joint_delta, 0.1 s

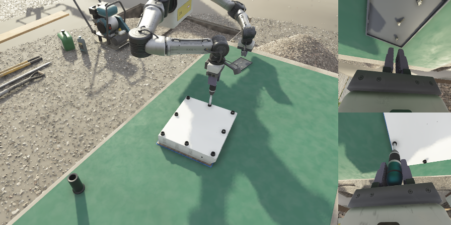R joints 80 78 -81 105 88 -90 29, 454 -475 222, 0 0 -100, -3 -100 0, 31. L joints 56 28 -76 99 53 -106 153, 485 137 50, 2 27 -96, -100 6 0, 10. Torso joints 313. Base. Camera 667 -1350 878, -32 63 -70, 89 45 -1

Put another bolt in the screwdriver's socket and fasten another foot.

R497500498501499505501469 L500501500501500499500501 B500500500
